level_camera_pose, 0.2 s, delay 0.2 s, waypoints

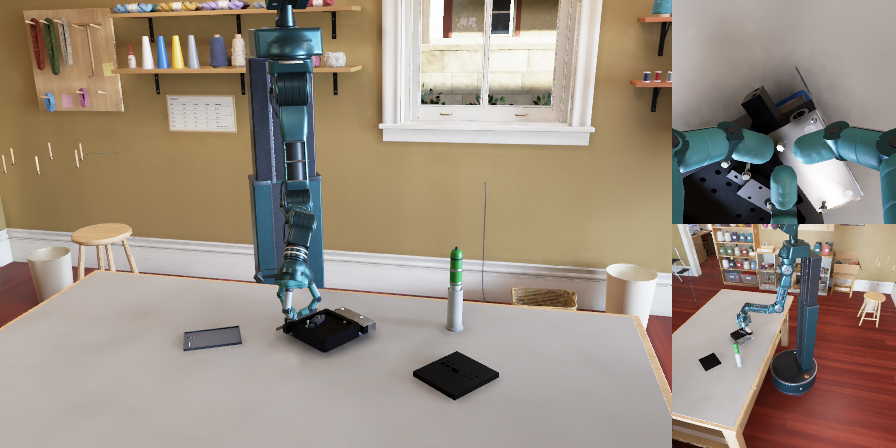R -124 735 1508, 0 100 0, 30 0 96, 17, tips 0 -17 136, 14 8 136, -14 8 136. Base. Camera 1548, -1 30 95, 100 3 0
R469684627500600500530500596017t500500500i500500500m500500500 B500500500

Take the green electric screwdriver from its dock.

R469682627500600500530500595019t500499500i502501500m499501500
